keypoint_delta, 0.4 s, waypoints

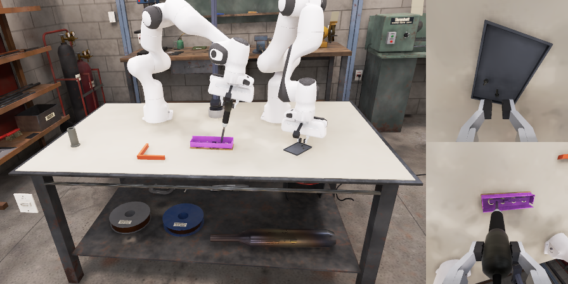R 47 452 1333, -21 98 4, -96 -21 19, 35. L 386 638 1311, 0 100 0, -83 0 55, 14. Camera 674, -2 43 90, 100 5 0

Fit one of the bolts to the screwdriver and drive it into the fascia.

R499503501467493507533507494 L500500500
